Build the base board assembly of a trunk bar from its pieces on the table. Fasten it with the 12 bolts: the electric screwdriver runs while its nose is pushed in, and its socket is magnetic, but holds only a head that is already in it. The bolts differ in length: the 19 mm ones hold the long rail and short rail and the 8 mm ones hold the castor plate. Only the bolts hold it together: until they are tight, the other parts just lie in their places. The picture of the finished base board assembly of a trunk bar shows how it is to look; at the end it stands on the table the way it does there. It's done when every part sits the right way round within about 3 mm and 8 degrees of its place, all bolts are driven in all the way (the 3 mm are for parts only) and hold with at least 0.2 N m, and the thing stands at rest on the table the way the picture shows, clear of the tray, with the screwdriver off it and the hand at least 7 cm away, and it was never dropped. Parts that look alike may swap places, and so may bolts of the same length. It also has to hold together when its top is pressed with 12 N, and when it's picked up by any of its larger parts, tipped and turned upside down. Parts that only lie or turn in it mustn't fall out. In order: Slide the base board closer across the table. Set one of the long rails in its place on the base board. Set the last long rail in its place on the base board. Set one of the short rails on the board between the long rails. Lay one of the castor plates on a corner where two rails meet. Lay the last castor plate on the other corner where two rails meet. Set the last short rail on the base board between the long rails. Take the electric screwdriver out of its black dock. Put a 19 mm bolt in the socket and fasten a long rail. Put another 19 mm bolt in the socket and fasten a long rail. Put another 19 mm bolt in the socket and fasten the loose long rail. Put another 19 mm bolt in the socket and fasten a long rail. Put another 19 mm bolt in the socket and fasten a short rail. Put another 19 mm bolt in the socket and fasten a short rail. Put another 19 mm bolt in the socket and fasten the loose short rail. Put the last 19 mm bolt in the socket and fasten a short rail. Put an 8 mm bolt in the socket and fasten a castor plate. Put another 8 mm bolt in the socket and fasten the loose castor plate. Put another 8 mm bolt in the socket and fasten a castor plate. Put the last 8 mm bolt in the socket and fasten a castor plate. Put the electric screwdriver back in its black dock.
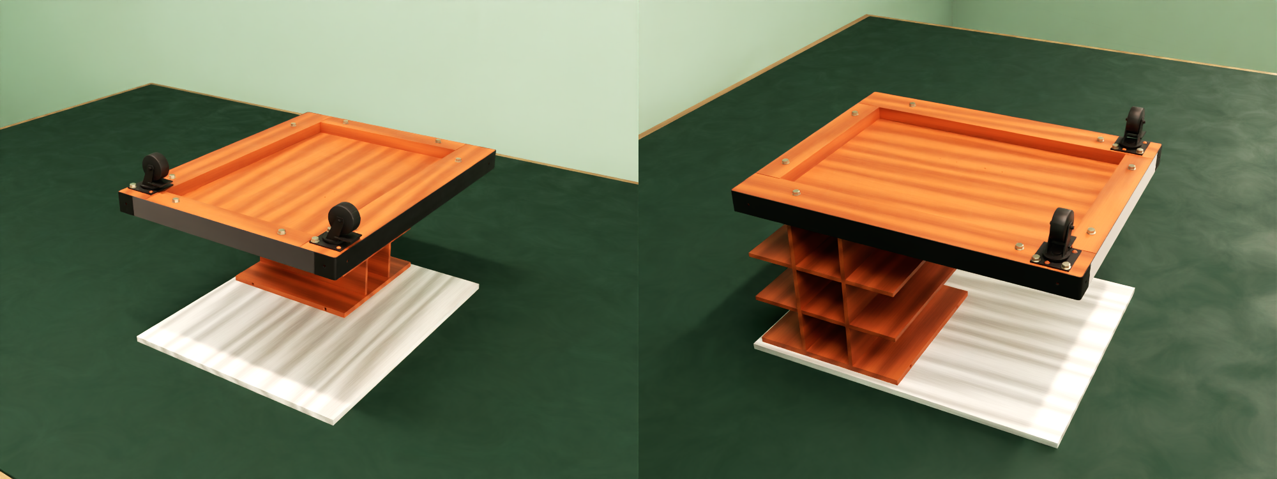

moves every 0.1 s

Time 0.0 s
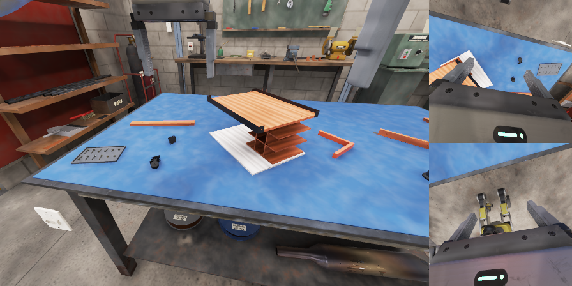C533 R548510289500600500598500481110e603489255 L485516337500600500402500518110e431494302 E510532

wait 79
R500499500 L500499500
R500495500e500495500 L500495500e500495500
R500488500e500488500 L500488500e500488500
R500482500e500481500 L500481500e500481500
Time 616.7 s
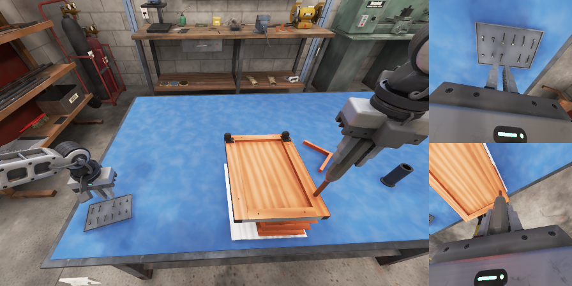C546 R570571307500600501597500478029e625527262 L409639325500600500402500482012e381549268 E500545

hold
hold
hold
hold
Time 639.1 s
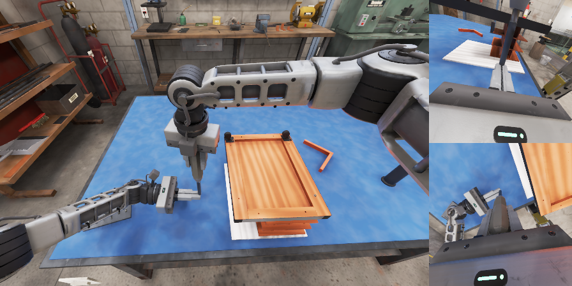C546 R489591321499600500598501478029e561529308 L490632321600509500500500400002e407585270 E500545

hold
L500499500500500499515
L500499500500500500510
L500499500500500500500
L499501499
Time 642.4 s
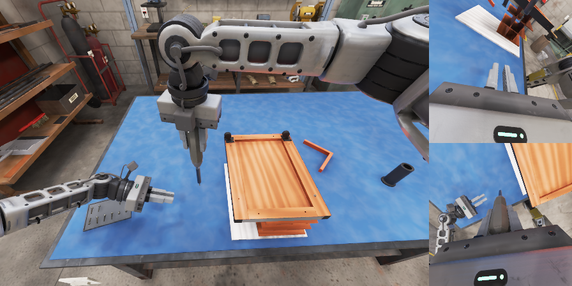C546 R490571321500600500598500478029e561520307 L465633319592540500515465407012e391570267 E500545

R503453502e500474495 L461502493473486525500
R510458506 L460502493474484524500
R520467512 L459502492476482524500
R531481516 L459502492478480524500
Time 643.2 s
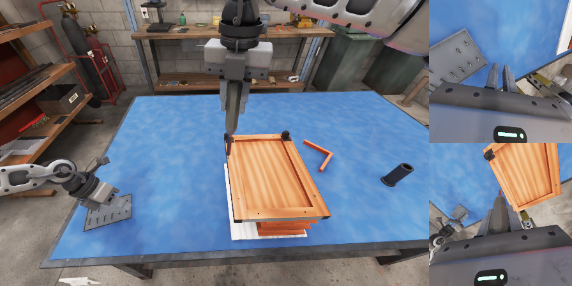C546 R514555333499600500598501478029e577513303 L429634312542591501586460469012e377543262 E500545

R544500521 L456499494488472525500
R544501521 L457498493491471525500
R544502521 L460499493494472523500
R543501521 L468506495497477518500
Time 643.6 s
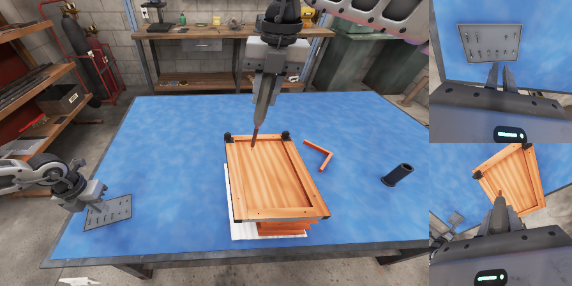C546 R530556341499600500598501478029e588516299 L413634310513599500599487507012e375538259 E500545

R543500521 L477513497499484513500
R544499521 L488515498499492507500
R545499520 L495511500
R545500519 L499506500500500501500
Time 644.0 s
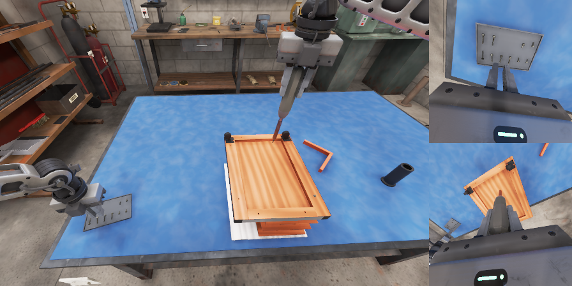C546 R552556350499600500598501478029e595517295 L407639309500600500598500522012e376540261 E500545

R543501518e510499493
R536500516
R528499513
R519499509
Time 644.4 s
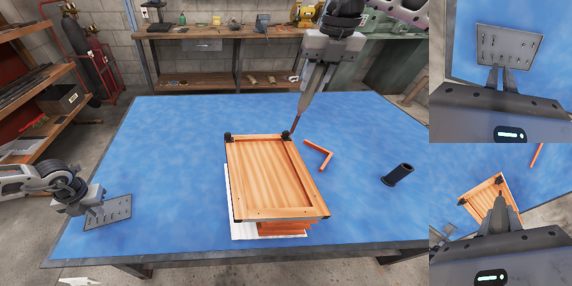C546 R566556357499600500598501478029e598517293 L407639309500600500598500521012e376540261 E500545

R512499506
R505498503
L500500500
hold
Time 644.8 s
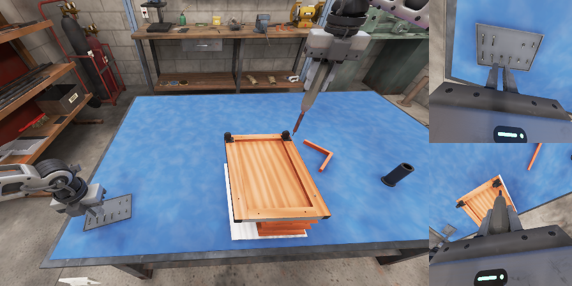C546 R568556358500600501598500478029e598517293 L407639309500600500598500521012e376540261 E500545

hold
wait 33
R500503499
R499509499
R499513498
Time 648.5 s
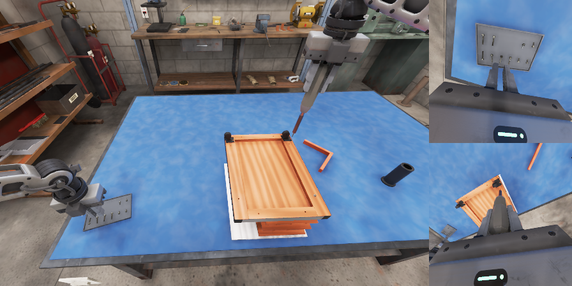C546 R568557358500600501598500478029e598518293 L407639309500600500598500521012e376540262 E500545

R499513498
R500511498
R500509499500500499500
R500508500
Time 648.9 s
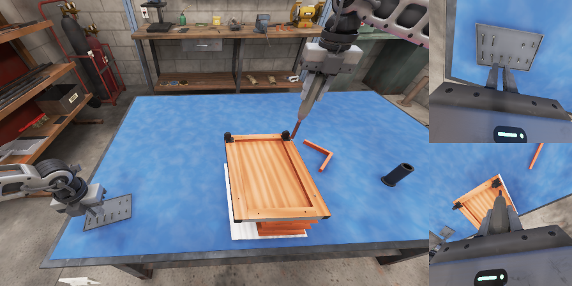C546 R568564357500600501598500478029e600521293 L407639309500600500598500521012e376540262 E500545

R499506500
R500505500
R500504500
hold
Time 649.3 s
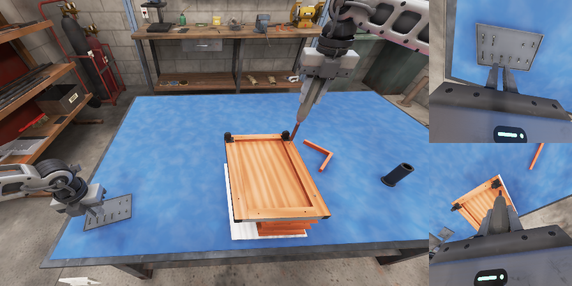C546 R568565357501600501598500478029e600522293 L407639310500600500598500521012e376540262 E500545

hold
hold
hold
R500499500
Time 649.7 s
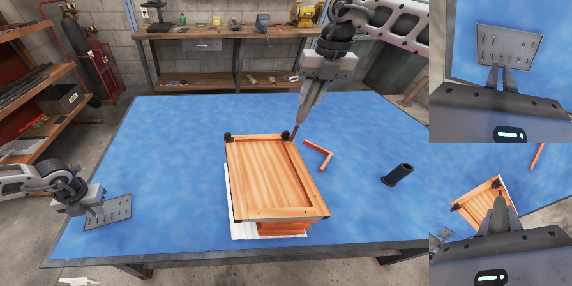C546 R568567357500600501598500478029e600522293 L407639309500600500598500521012e376540262 E500545

hold
hold
hold
R500501500
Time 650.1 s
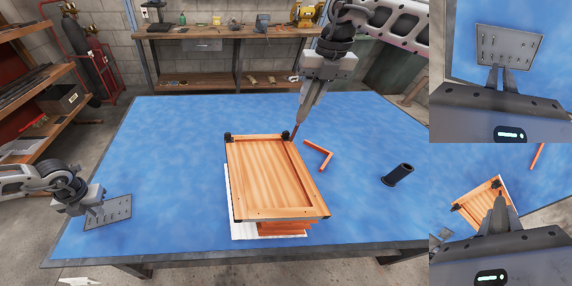C546 R568567357500600501598500478029e600522293 L407639309500600500598500521012e376540261 E500545

R500503500
R500504500
R501504500
R501503500
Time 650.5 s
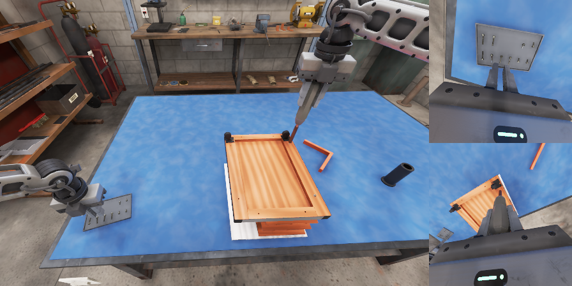C546 R568569357500600500598500478029e600523293 L407639309500600500598500521012e376540261 E500545

R500503500
R500504500
R500505500
R501505500
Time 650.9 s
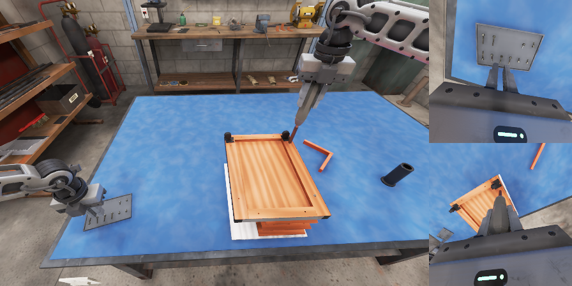C546 R568569357500600501598500478029e600523293 L407639310500600500598500521012e376540262 E500545

R501506500
hold
R501506500
hold
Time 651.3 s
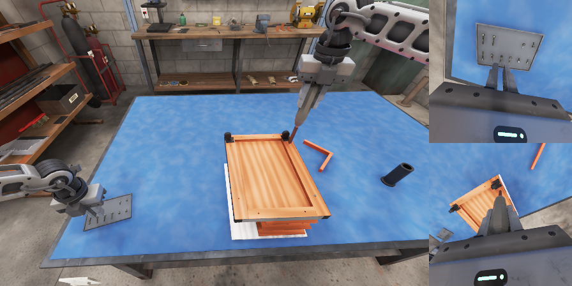C546 R568569357500600501598500478029e600523293 L407639310500600500598500521012e376540262 E500545

hold
hold
hold
Re501511501
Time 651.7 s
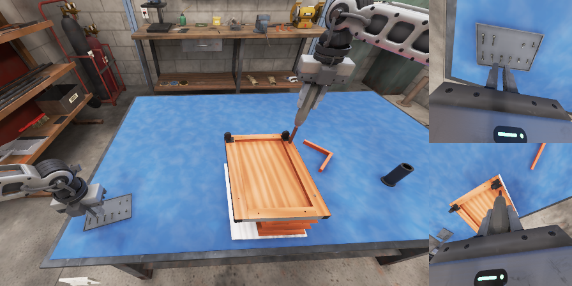C546 R568570357500600501598500478029e601523293 L407639310500600500598500521012e376540262 E500545

R501506501
R501507501
R501504501 L500498500
R501504500
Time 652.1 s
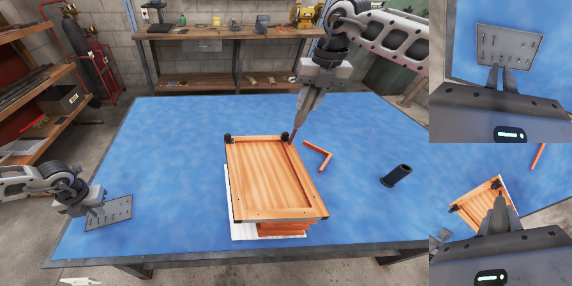C546 R568571357500600501598500478029e600527294 L407641310500600500598500522012e377541262 E500545

R501506500
hold
R501506501
R501507501
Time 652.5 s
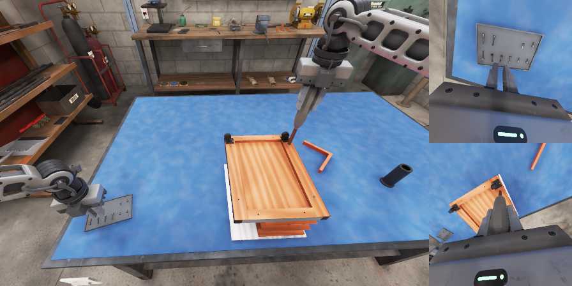C546 R568571357500600501598500478029e600527294 L407640310500600500598500521012e376540262 E500545

hold
R501507500
hold
hold
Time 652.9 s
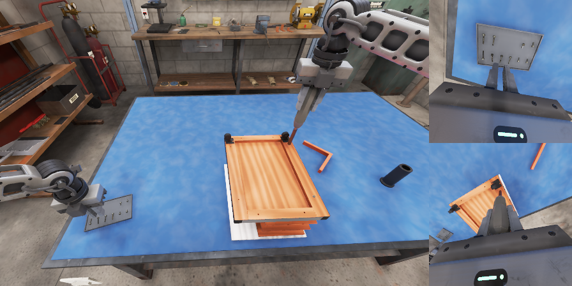C546 R568572357500600501598500478029e601527294 L407640310500600500598500521012e376540262 E500545

R501508501
hold
hold
hold
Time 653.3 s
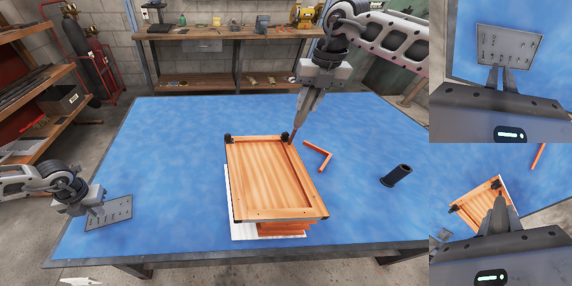C546 R568572357500600501598500478029e600527294 L407640310500600500598500521012e377540262 E500545

hold
hold
R501508500
hold
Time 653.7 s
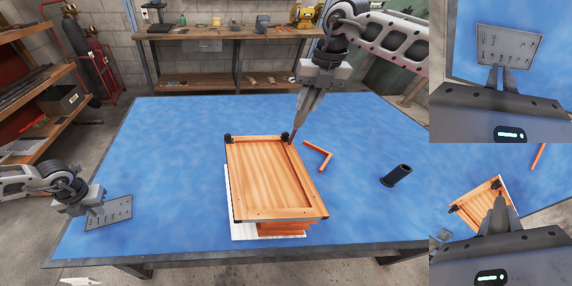C546 R568572357500600501598500478029e601527294 L407640310500600500598500521012e377540262 E500545

hold
hold
hold
hold
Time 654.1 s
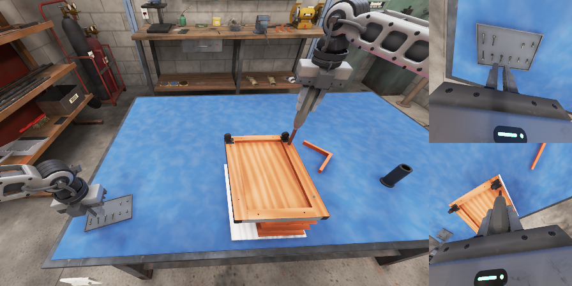C546 R568572357500600501598500478029e601527294 L407640310500600500598500521012e377540262 E500545

hold
R501508501
hold
hold
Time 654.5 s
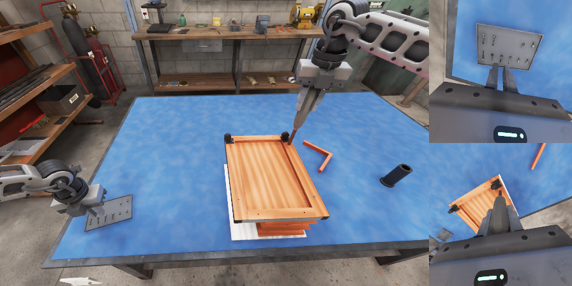C546 R568572357500600501598500478029e601528294 L407640310500600500598500521012e377540262 E500545

hold
hold
hold
hold
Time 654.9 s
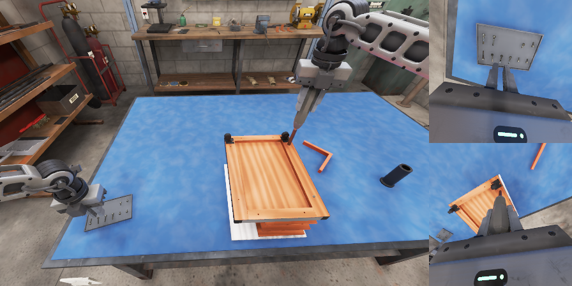C546 R568572357500600501598500478029e600528294 L407640310500600500598500521012e377540262 E500545

hold
hold
hold
hold
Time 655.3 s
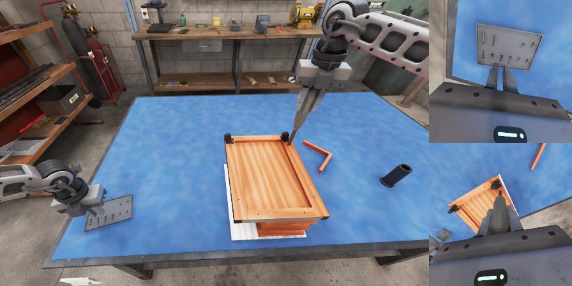C546 R568572357500600501598500478029e600528294 L407640310500600500598500521012e376540262 E500545

hold
R501507500
hold
hold
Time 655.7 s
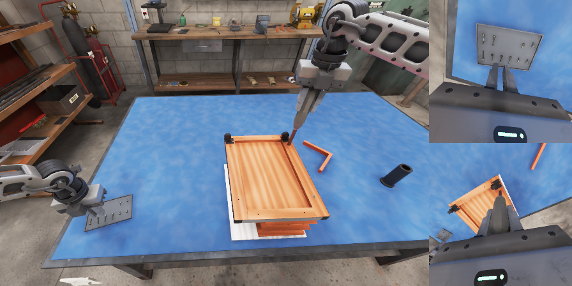C546 R568572357500600501598500478029e601528294 L407640310500600500598500521012e376540262 E500545

R501507501
hold
hold
R501507500
